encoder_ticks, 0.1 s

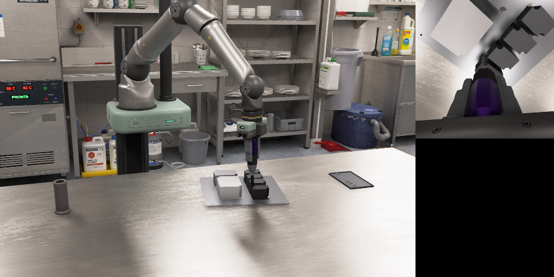R joints -23 48 6 87 -6 41 1, 572 281 147, 5 3 -100, -53 85 0, 31. Torso joints 583. Base. Camera 1755 -285 595, -90 31 -29, 32 95 2
1781,2599,2118,3039,1978,2520,2054,31,583,0,0,2048

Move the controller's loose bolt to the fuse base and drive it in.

1781,2602,2117,3041,1977,2513,2055,21,583,0,0,2048
